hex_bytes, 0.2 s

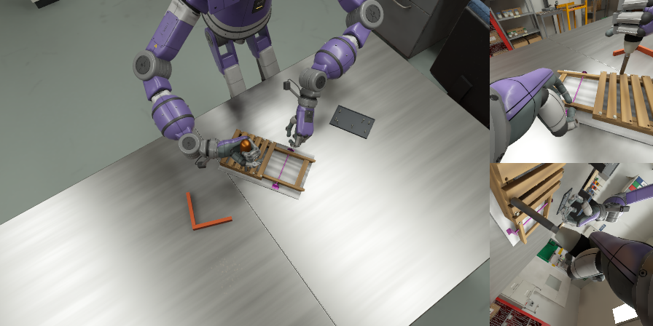R 20 934 467, 74 3 -67, 67 5 74, 0, tips 35 63 103, 20 36 70, 6 35 69, -9 32 63. L 123 1042 617, -41 91 -9, -22 0 97, 3, tips 17 -34 106, 18 -60 108, 7 -43 74, -10 -40 66. Base. Camera 1100, -3 89 45, 100 3 0

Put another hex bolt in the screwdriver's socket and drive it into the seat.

805800800800800800FFF8008008008008008007ED8007F3800800800800800800800800800F97800800800800800800800800800800800800800800800
